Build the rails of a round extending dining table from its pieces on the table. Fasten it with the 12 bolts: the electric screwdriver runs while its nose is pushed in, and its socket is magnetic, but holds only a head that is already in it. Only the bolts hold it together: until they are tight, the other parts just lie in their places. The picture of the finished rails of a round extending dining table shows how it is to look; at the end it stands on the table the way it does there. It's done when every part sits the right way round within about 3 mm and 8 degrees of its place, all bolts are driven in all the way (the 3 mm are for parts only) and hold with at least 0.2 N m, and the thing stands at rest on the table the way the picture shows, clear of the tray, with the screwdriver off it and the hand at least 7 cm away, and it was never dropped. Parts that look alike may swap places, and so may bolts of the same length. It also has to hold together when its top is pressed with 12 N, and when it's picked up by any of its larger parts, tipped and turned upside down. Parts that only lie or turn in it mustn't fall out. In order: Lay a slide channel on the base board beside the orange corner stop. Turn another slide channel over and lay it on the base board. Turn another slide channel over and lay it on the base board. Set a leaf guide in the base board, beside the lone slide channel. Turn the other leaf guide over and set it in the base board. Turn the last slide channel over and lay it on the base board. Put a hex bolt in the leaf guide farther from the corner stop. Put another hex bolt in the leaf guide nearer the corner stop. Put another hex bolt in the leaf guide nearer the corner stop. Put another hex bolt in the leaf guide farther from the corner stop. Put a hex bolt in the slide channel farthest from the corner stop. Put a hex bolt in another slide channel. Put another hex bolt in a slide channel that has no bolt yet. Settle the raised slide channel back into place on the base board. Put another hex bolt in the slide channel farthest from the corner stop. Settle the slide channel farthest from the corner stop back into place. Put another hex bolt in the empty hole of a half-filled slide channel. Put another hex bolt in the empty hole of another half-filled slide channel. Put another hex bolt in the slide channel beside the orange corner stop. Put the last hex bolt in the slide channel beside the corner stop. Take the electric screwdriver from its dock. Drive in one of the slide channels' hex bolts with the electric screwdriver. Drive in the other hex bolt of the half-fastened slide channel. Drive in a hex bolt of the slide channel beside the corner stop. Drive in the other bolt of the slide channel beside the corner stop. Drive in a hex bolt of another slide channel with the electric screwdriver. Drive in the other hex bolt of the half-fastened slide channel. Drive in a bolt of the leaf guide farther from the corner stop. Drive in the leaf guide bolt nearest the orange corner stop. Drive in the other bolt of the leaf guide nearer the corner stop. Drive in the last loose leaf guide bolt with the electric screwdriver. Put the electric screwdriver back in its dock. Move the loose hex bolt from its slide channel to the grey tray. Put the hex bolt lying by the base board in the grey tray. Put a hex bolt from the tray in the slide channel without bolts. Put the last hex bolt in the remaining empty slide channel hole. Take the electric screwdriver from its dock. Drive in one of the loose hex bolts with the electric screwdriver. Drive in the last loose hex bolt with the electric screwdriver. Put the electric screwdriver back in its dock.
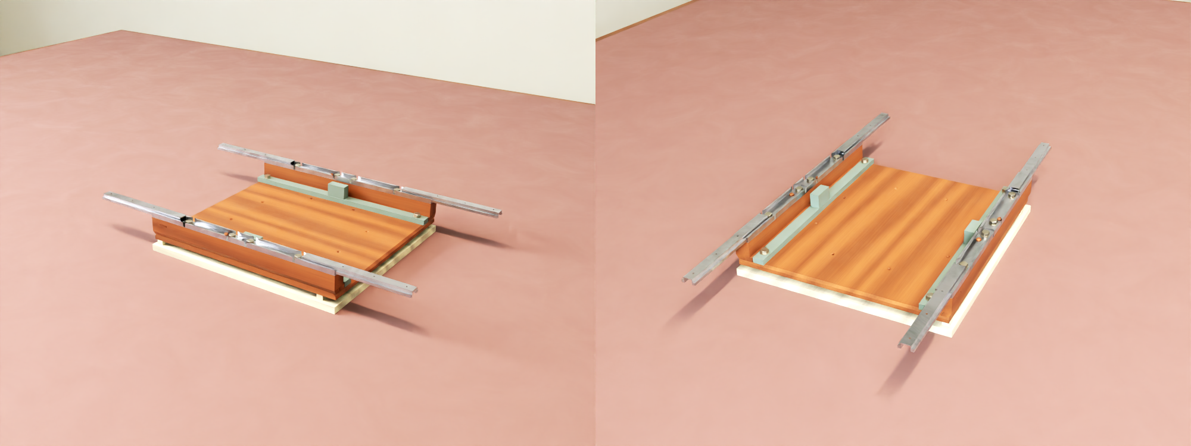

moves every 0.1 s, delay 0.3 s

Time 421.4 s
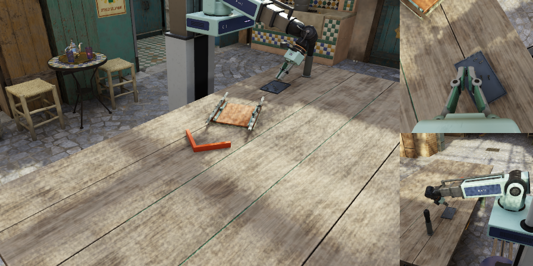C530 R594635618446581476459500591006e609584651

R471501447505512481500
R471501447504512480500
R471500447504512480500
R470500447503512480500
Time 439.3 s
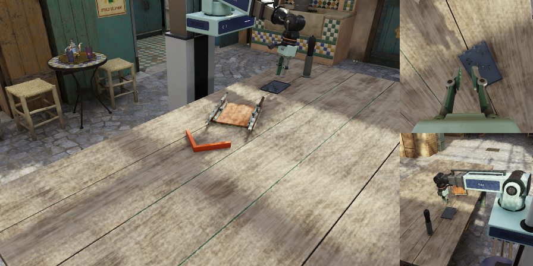C530 R595630619481598491457500590022e591570644

R511500520498496504500
R506499512499498502500
hold
R501500502
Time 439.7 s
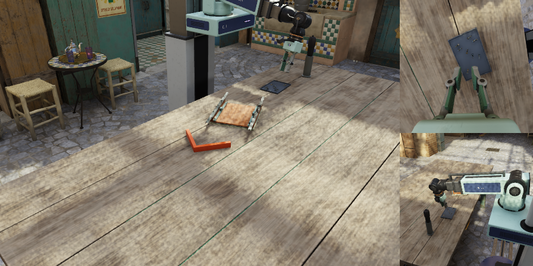C530 R602630632473595483447500585022e601571658

hold
hold
hold
hold
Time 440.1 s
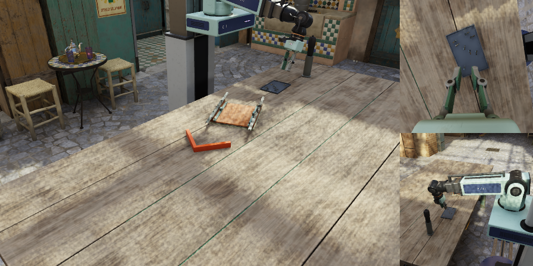C530 R604630635472594482446500584022e602571662

hold
R501500500
R501500501
B500499500
R501500501 B500498500
R501500502 B500498500
R502500502 B500498500
R503500503 B500497500
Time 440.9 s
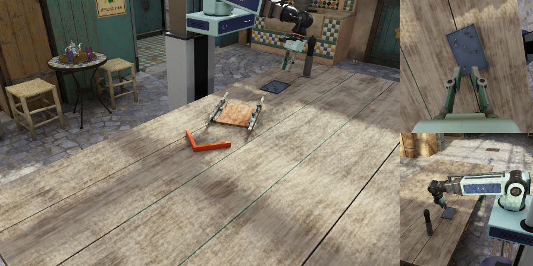C530 R604630635472594482446500584022e602571662

R503500503 B500496500
R503500503 B500496500
R503500503 B500496500
R504500504 B500496500
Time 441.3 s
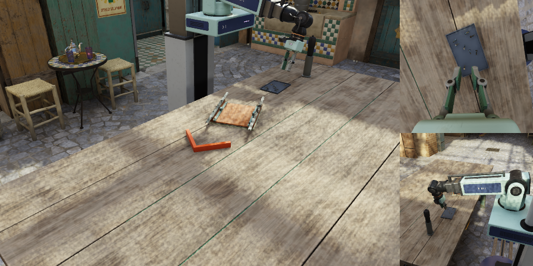C530 R604630635471594482446500584022e602571662

R504500504 B500496500
R504500504 B500495500
R504500505 B500494500
R505500505 B500494500
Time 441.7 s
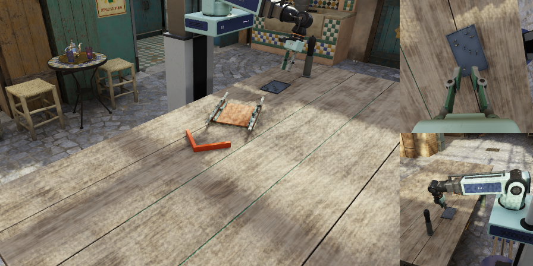C530 R604630634472594482446500584022e602571661

R505500506 B500494500
R506500506 B500494500
R506500506 B500493500
R506500506 B500492500
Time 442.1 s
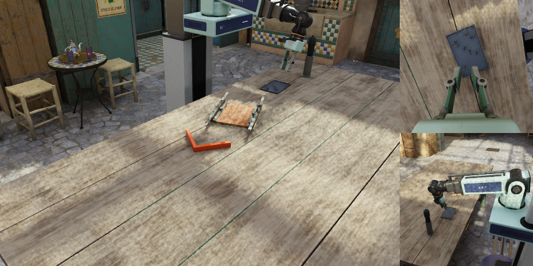C530 R604630634472594482446500584022e602571661

R507500507 B500492500
R507500508 B500492500
R507500508 B500492500
R507500508 B500491500
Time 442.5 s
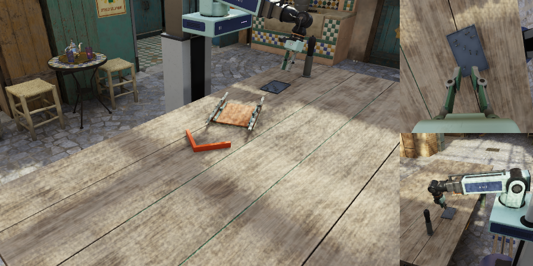C530 R604630634471594482446500584022e601571660

R507500508 B500490500
R508500509 B500490500
R509500509 B500490500
R509500510 B500490500
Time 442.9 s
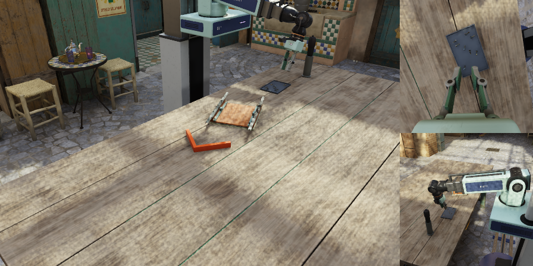C530 R604630634471594482446500584022e601571660

R509500509 B500490500
R509500510 B500489500
R510500510 B500489500
R510500511 B500488500
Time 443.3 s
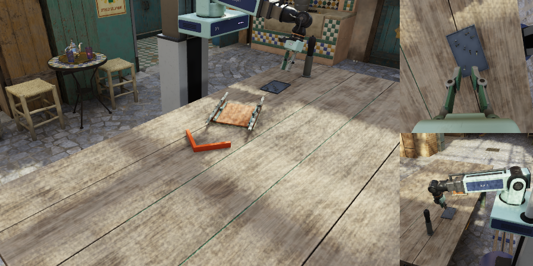C530 R604630634471594482446500584022e600571659

R510500511 B500488500
R510500511 B500487500
R511500511 B500487500
R511500512 B500487500
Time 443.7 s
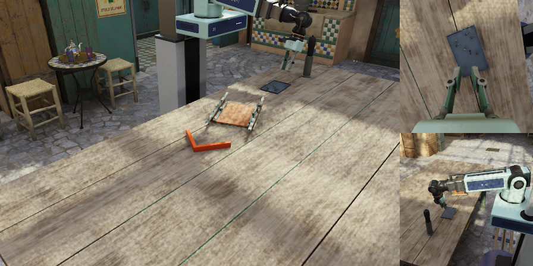C530 R604630634471594482446500584022e600571658

R512500512 B500487500
R512500513 B500487500
R512500512 B500487500
R512501513 B500486500
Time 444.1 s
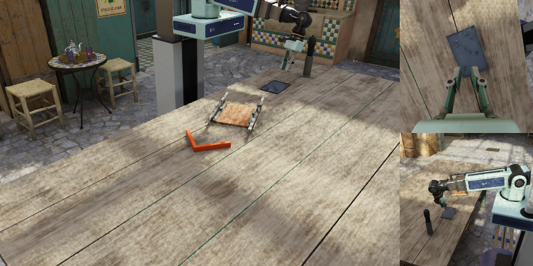C530 R604630634471594482446500584022e599571657

R512500513 B500485500
R512500513 B500485500
R512500513 B500485500
R513500514 B500485500
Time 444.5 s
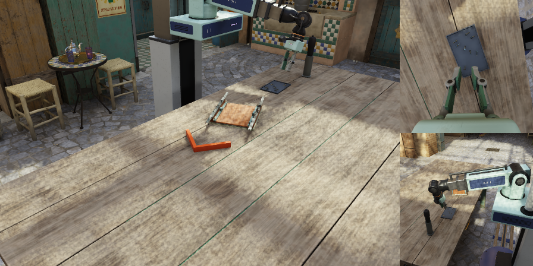C530 R604630634471594482446500584022e599571657

R513500514 B500485500
R513500514 B500485500
R514500515 B500484500
R513500514 B500484500
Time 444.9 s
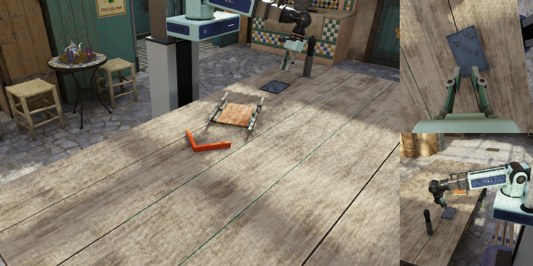C530 R603630634471594482446500584022e598572655

R514500515 B500484500
R514500515 B500484500
R515500515 B500483500
R514500515 B500483500
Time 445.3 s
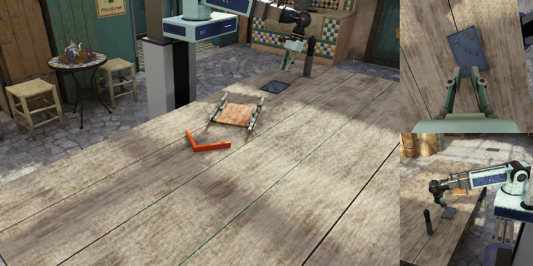C530 R603630634471594482446500584022e598572654

R514500516 B500483500
R515500516 B500483500
R515500516 B500483500
R515500516 B500482500
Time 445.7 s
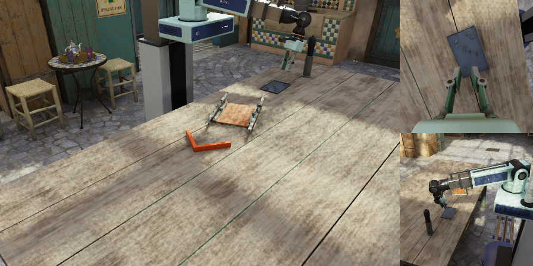C530 R603630634471594482446500584022e597572653

R515500516 B500482500
R515500516 B500482500
R515500516 B500482500
R516500517 B500482500
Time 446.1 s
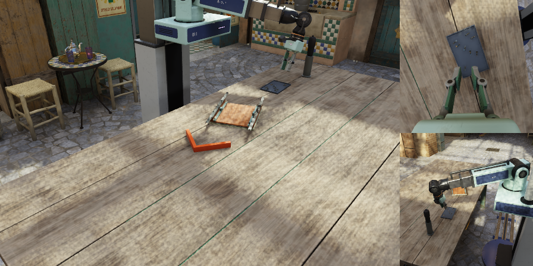C530 R603630634471594482446500584022e597572652

R516500517 B500482500
R516500517 B500482500
R516500517 B499482500
R515500516 B499481500
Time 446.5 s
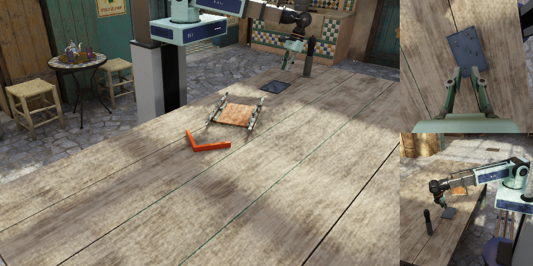C530 R603630634471594482446500584022e597572651

R515500517 B500481500
R516501517 B501481500
R516501517 B500482500
R516500518 B500482500
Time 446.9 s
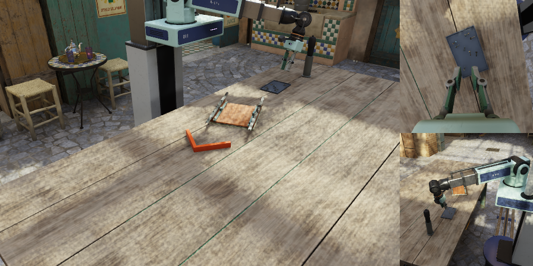C530 R603629634471594481446500584022e596572650

R516500517 B500481500
R517500517 B500481500
R516500517 B500481500
R516500518 B500481500
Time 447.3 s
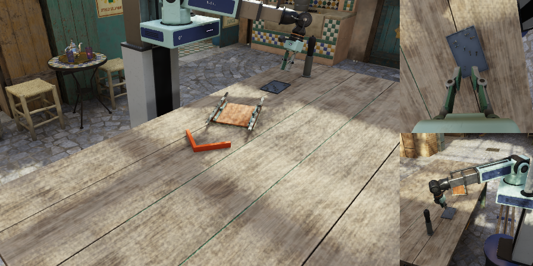C530 R603630634471594482446500584022e596572649

R516501517 B500481500
R516500517 B500481500
R516500517 B500481500
R516500517 B500481500
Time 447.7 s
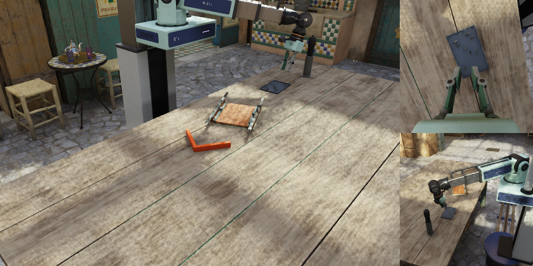C530 R603630634471594482446500584022e596572648

R516500518 B500481500
R516500518 B500481500
R516500517 B500481500
R516500517 B500482500
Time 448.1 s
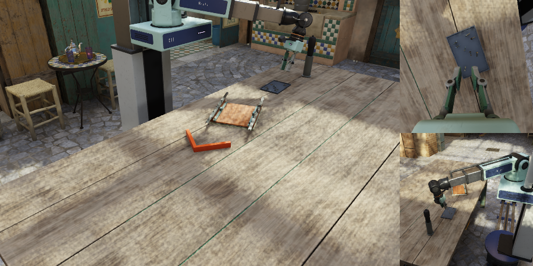C530 R603630634471594482446500584022e596572647

R516500517 B500482500
R517500518 B500482500
R516500517 B500481500
R516500517 B500481500
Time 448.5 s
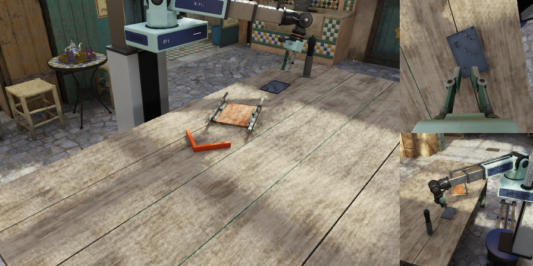C530 R603630634471594482446500584022e596573646

R516500517 B500481500
R516500516 B500482500
R515500516 B499482500
R515500517 B499482500
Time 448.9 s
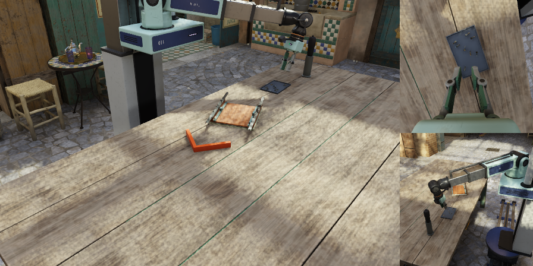C530 R603630634471594482446500584022e596573645

R515500517 B500482500
R516500516 B501482500
R516500516 B500483500
R515500517 B500483500
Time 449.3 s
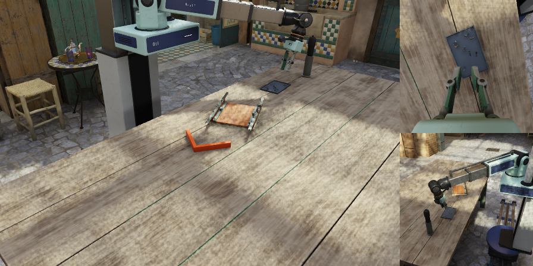C530 R603630634471594482446500584022e595573645

R515500517 B500483500
R515501515 B500482500
R514500515 B500483500
R514500515 B500483500
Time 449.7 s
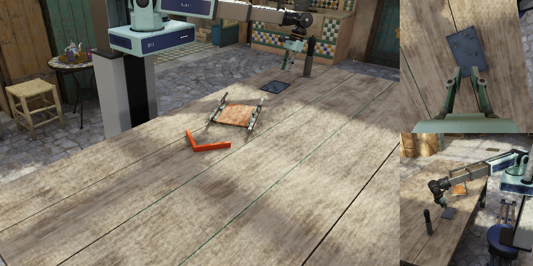C530 R603630634471594482446500584022e596573644

R515500515 B500484500
R514499515 B500484500
R514500515 B500484500
R513500515 B500484500
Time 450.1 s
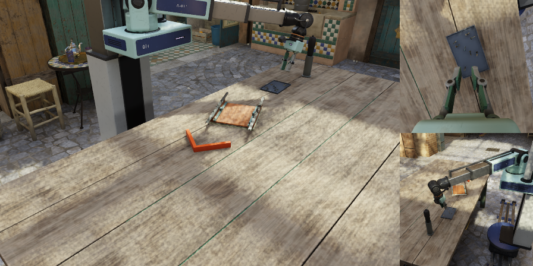C530 R603630634471594482446500584022e596573643

R513500515 B500484500
R513500514 B500484500
R513500514 B500484500
R513500513 B500485500
